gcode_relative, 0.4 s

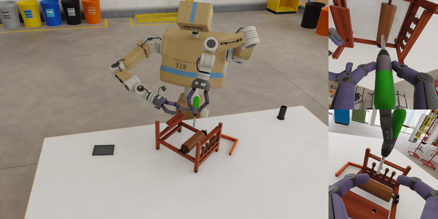R 498 19 244, 19 95 -24, 96 -13 26, 46, tips 0 -32 130, 0 31 131. L 508 100 287, 41 -9 -91, 20 98 -1, 23, tips 0 21 145, 0 -19 145. Base. Camera 1578 230 1006, -80 -22 -56, -27 96 1

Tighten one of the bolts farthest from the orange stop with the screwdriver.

T1 G91 G1 X0.5 Y-0.4 Z-0.2 A0.0 B0.0 C0.0 S46.3
T2 G91 G1 X0.5 Y-0.4 Z-0.1 A0.0 B0.0 C0.0 S8.4
M100 (base) 73.8 -78.5 6.8
